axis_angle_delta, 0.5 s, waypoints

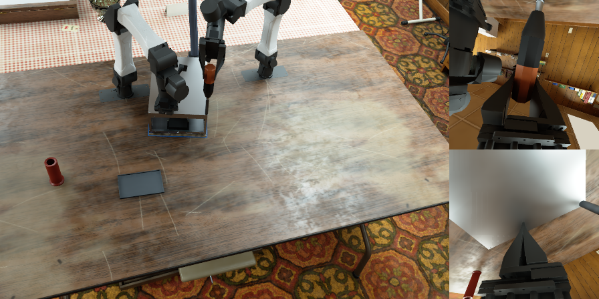R 303 -151 893, 7 11 -99, 48 87 14, 0. L 350 -50 1067, 87 -35 -34, 37 93 0, 34. Camera 1401 -410 2071, -58 25 -78, 29 95 9

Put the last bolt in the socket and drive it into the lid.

right position: 0.0 0.0 0.0
left position: 0.0 0.0 0.0; gripper: 2.3
